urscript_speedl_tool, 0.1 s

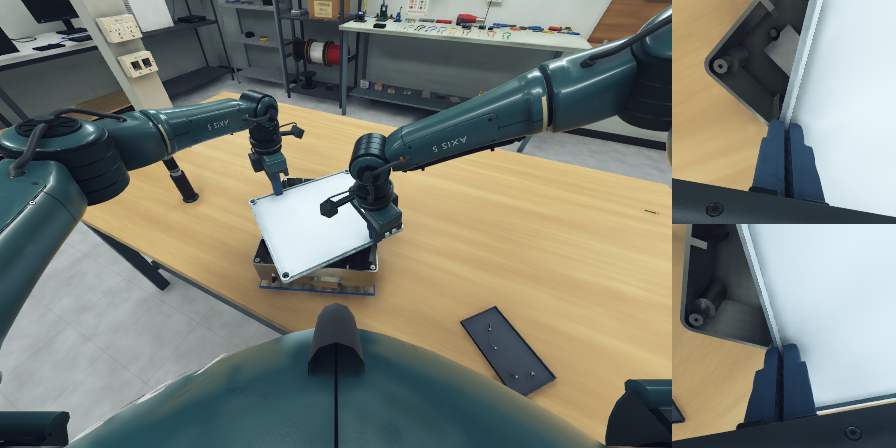R 87 413 338, 16 98 9, -47 0 88, 2. L -155 414 498, 0 100 0, 47 0 -88, 2. Base. Head 0 48. Camera 529, 0 74 67, 100 0 0

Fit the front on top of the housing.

speedl(in_tool([-0.008, -0.005, -0.020, 0.00, 0.00, 0.00]), a=5) # right
rq_move(254) # right
speedl(in_tool([-0.008, -0.005, -0.010, 0.00, 0.00, 0.00]), a=5) # left
rq_move(255) # left
set_base([0.000, 0.000, 0.00])
set_head([0.00, 0.00])
